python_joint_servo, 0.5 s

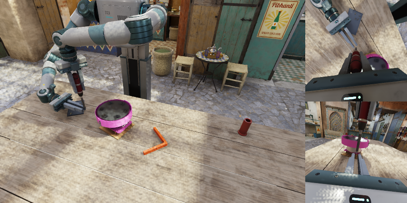R joints 29 37 -54 83 -44 54 -101, 540 -46 83, -1 99 -12, 100 1 1, 13. L joints 94 13 -100 102 -88 81 -28, 542 -25 223, -1 1 -100, -90 44 1, 30. Torso joints 761. Base. Camera 1125 577 698, -76 -26 -59, -33 94 2
right.servo_j([0.508, 0.638, -0.941, 1.454, -0.763, 0.934, -1.771])
right.gripper.move(0.013)
left.servo_j([1.634, 0.229, -1.740, 1.772, -1.539, 1.409, -0.489])
left.gripper.move(0.030)
torso.move(0.761)
base.move(0.000, 0.000, 0.000)

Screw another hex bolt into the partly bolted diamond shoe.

right.servo_j([0.603, 0.836, -1.077, 1.739, -1.181, 0.755, -1.739])
right.gripper.move(0.011)
left.servo_j([1.721, 0.375, -1.711, 1.910, -1.461, 1.444, -0.006])
left.gripper.move(0.020)
torso.move(0.765)
